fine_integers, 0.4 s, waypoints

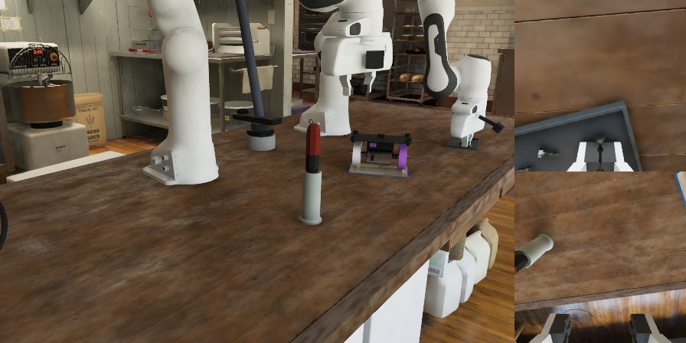R 484 -247 264, 0 1 -100, 16 99 1, 48. L 530 449 15, 0 0 -100, -7 -100 0, 2. Camera 974 -1153 396, -62 72 -30, 76 65 0
48420,-24693,26380,2521,31286,192,4753,52953,44852,1499,-31394,1112,-21,210

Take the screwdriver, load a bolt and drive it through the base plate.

47577,-37042,27202,3491,31196,117,4753,52877,44792,1299,-31416,1130,5,458
